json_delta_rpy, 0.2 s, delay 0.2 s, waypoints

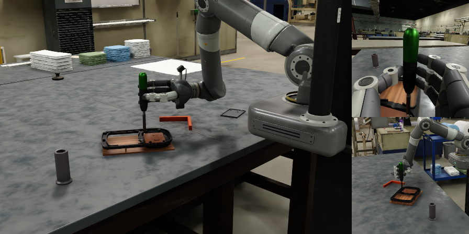R 620 156 170, 35 94 2, 94 -35 -1, 24, tips 0 -26 175, 30 21 178, 0 22 178, -30 22 178. Base. Camera -533 1065 542, 70 -64 -30, -68 -73 -1

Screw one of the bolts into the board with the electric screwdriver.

{"arm": {"position": {"x": 0.0, "y": 0.0, "z": -2.0}, "rotation": {"roll": -0.1, "pitch": 0.1, "yaw": 0.0}, "grip": 0.07, "thumb": {"thumb_x": 0.0, "thumb_y": 22.6, "thumb_z": -9.7}, "index": {"index_x": 0.0, "index_y": -13.1, "index_z": -4.9}, "middle": {"middle_x": 0.0, "middle_y": -12.3, "middle_z": -4.7}, "ring": {"ring_x": 0.0, "ring_y": -12.6, "ring_z": -4.1}}, "base": {"forward": 0.1, "left": 0.0, "turn_left": 0.0}}
